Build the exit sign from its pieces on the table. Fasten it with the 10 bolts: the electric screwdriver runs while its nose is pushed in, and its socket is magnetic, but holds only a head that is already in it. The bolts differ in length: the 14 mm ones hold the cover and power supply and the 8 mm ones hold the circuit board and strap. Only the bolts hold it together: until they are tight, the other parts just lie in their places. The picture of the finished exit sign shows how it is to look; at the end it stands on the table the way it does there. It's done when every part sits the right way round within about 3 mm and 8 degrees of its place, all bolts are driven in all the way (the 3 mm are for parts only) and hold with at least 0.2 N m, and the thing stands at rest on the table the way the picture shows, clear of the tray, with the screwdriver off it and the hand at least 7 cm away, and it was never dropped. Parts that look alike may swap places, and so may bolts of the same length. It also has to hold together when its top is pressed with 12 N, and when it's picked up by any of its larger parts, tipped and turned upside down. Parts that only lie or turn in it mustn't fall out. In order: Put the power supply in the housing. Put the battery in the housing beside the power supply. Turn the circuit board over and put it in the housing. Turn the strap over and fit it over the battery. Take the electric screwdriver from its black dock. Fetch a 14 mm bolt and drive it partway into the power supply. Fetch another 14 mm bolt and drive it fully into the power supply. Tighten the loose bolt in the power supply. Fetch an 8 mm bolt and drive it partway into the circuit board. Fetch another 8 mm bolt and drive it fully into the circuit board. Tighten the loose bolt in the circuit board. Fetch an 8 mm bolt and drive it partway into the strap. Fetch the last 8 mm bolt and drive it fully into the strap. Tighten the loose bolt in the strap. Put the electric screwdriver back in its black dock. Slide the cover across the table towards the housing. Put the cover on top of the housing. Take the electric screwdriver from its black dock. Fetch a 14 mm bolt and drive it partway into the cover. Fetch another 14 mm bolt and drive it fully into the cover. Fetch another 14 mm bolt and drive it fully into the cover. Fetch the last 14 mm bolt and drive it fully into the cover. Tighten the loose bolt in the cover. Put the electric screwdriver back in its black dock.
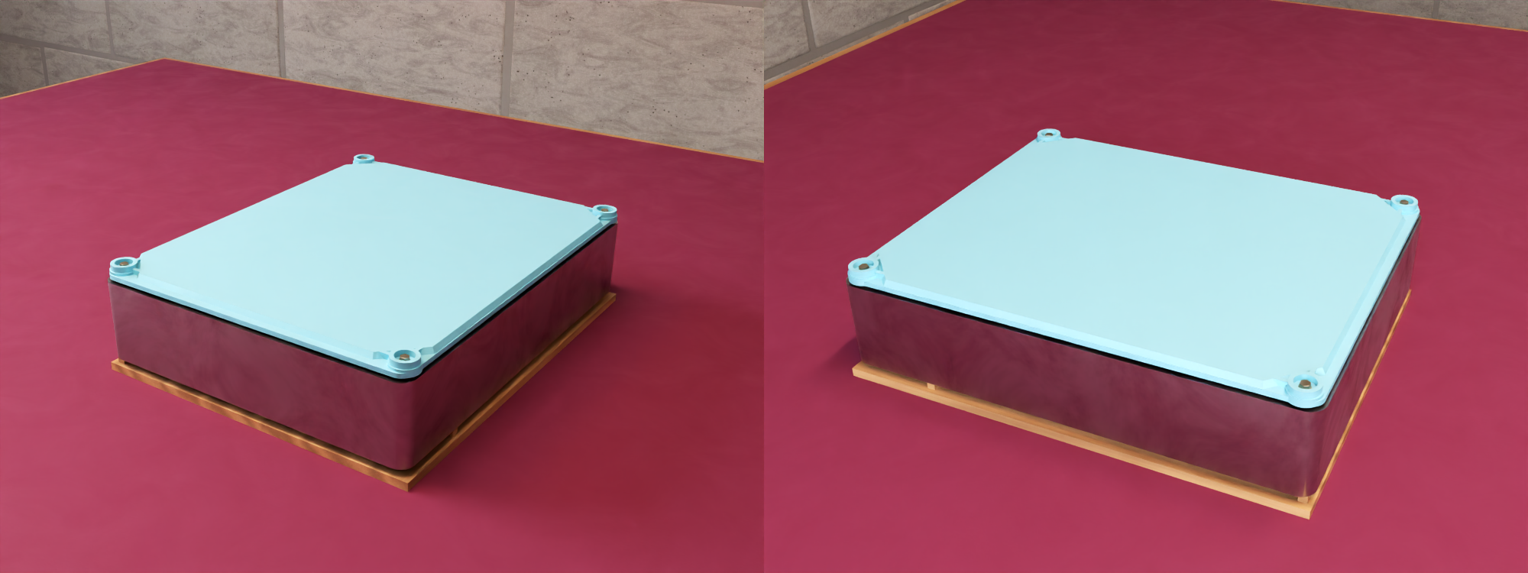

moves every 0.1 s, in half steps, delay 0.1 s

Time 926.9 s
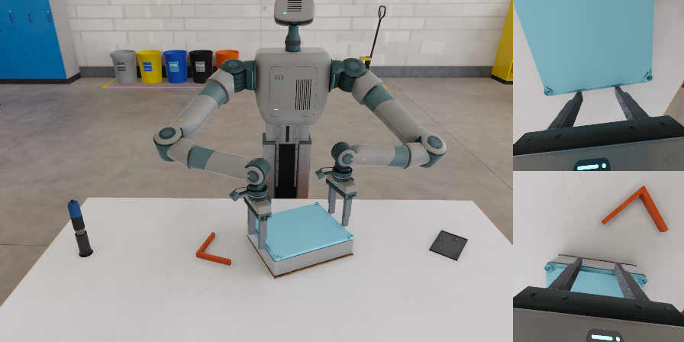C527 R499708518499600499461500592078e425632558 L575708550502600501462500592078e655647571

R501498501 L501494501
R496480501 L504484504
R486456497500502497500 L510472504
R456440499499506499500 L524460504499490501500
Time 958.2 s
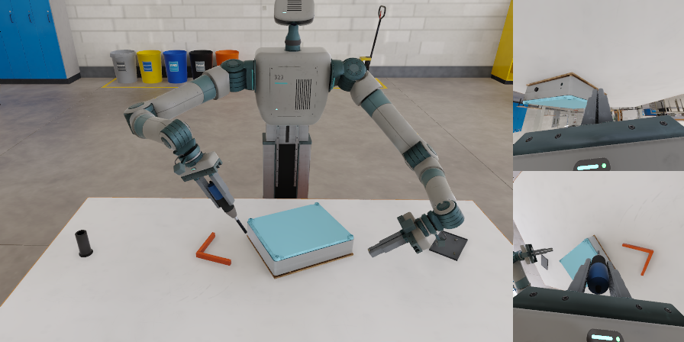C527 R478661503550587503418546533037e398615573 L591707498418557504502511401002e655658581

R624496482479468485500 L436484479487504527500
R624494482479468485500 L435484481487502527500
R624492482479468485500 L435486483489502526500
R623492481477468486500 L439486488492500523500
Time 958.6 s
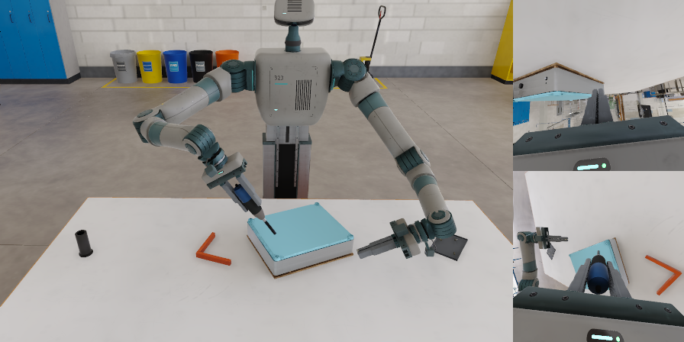C527 R499661500556583503418555511037e408619565 L580704494410544503499504400002e647662578

R624492479477470486500 L445490493494502517500
R629492481476470485500 L455494497496500510500
R629490481476470485500 L465496502
R624490482476470485500 L473498504
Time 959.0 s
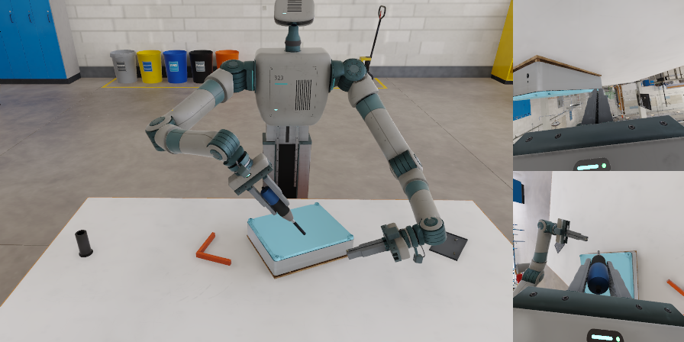C527 R521661496562578503422562489037e421622557 L571703492406535502498500400002e640665576

R616492482477474486500 L479498504
R603494487479478487500 L486498503
R581496490482482490500 L490496501
R551502494487488493500 L493496501
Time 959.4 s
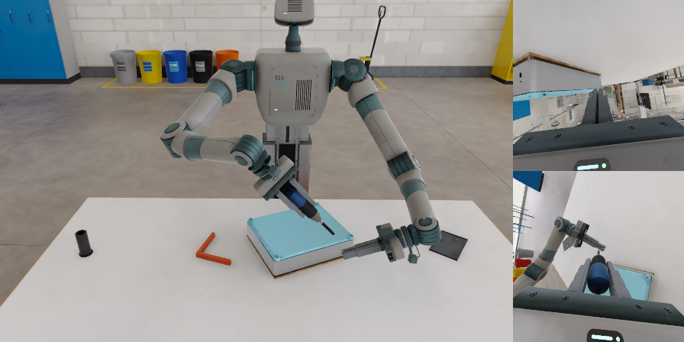C527 R540660493567574504431565469037e434626550 L567703493406535502498500400002e639666577

R525504497 L493496501
R508506500497498497500
L496498501
R500500503
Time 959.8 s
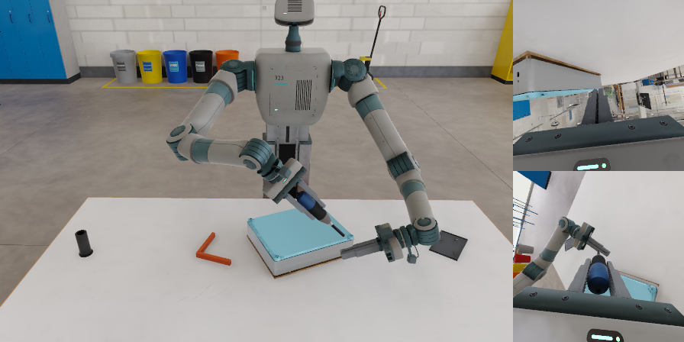C527 R545661492569572504433565464037e439627549 L567703492406535501498500400002e638667576

hold
hold
hold
R497496503
hold
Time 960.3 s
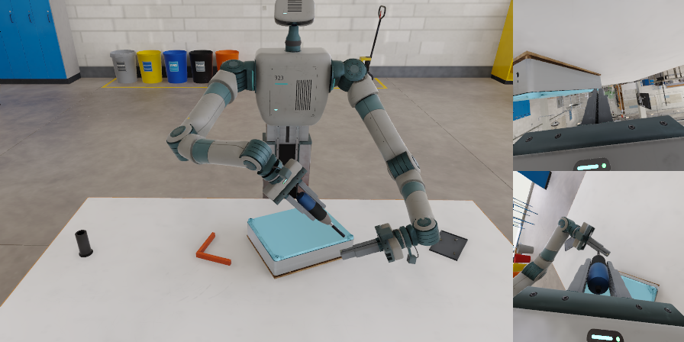C527 R545662492569572504433565464037e439628549 L567703492406535501498500400002e638666576

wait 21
R501496504499498501500
R507494504497496509500
R517494506493492518500
R528494505489488528500
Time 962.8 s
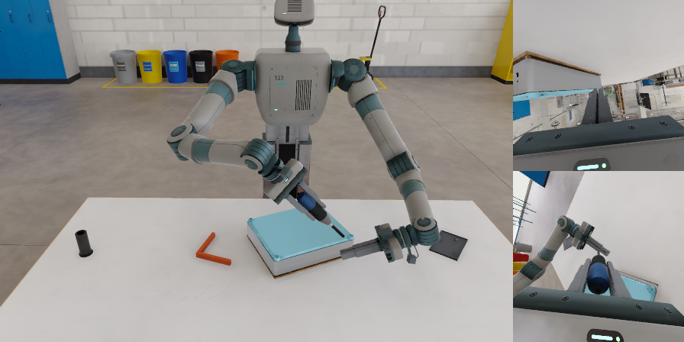C527 R546662492567574504432563462037e440627549 L566703492406535501498500400002e638667576

R535496507486484534500
R537494505486482537500
R535492504488482538500
R535492504489482540500
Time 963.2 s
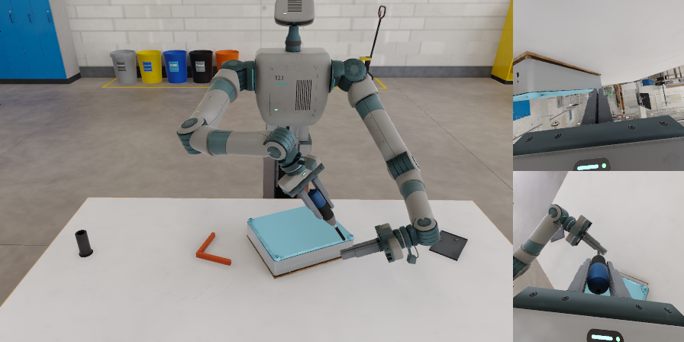C527 R552662493551586504426546452037e450619543 L567703492406535501498500400002e638666576

R534490505489482540500
R535490507490480541500
R535490507490480541500
R535490507492480540500
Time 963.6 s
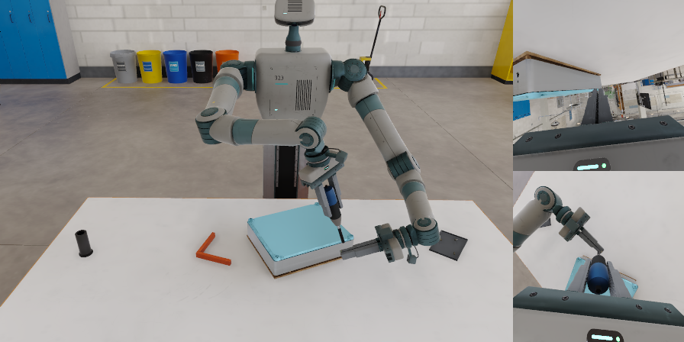C527 R558661493529596503423525441037e466608538 L567703492406535502498500400002e638667576

R533490504493480538500
R528490503495482534500
R521492504496486527500
R513498504497490517500
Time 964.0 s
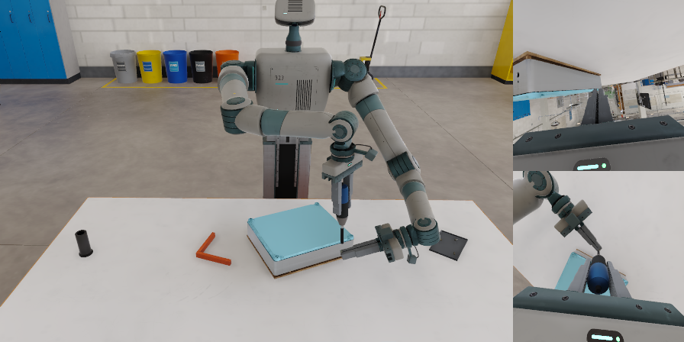C527 R564661493507600501427506432037e485600538 L567703492406535502498500400002e638667576

R504502504499494510500
R497504503
R497502503
R497500503
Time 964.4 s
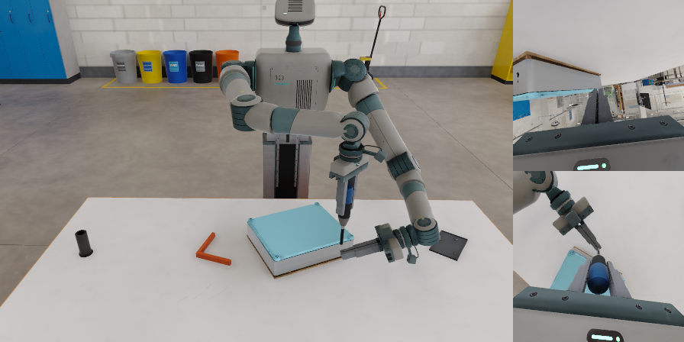C527 R565662494500600501429501429037e492598538 L567703492406535502498500400002e638667576

hold
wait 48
R497496503
R497498503
R499502501500502500500
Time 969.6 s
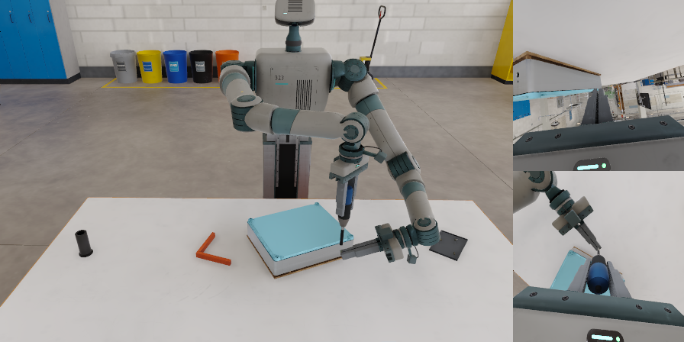C527 R565662494500600501429501429037e492598538 L567703492406535502498500400002e638667576

R500506500
R501510499499504501500
R500512500
R500512500
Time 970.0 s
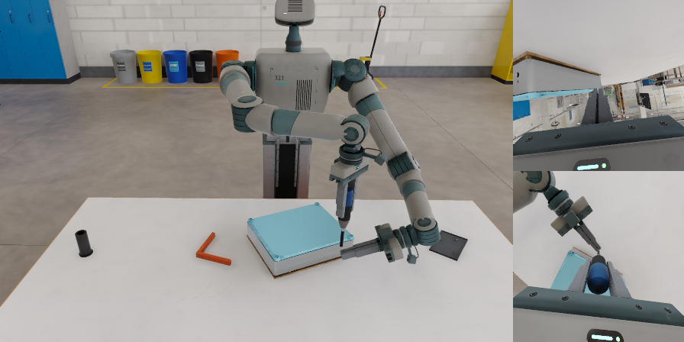C527 R566664493500600501429501430037e493599538 L567703492406535501498500400002e638667576

R499510501
R499506501 L497496503
R497504503
R497502503
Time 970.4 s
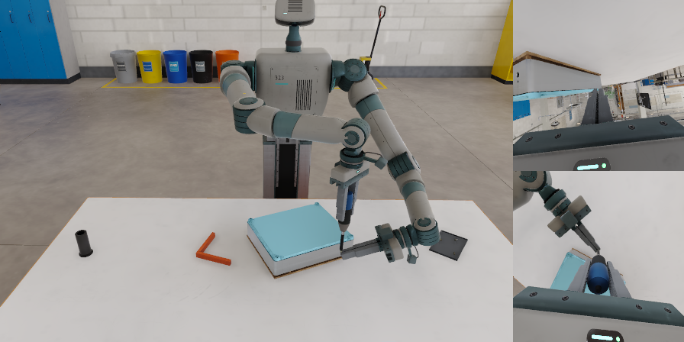C527 R566666493500600500428500431037e494600539 L567703492406535502498500400002e638667576

hold
R499498504
R499498504
hold
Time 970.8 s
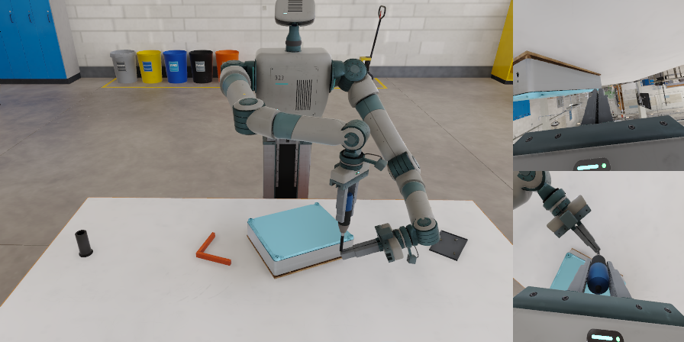C527 R566667493500600500428500431037e494601539 L567703492406535501498500400002e638667576

R499496501
R500496503
hold
R497496506
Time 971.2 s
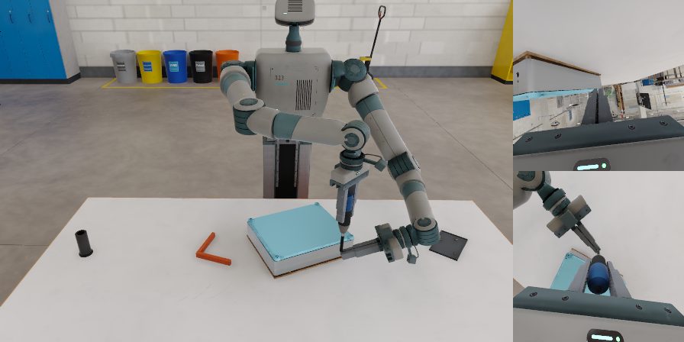C527 R566667493500600501428500431037e494601539 L567703492406535501498500400002e638667576

R496496507
R494496506
R493496504
R493496501
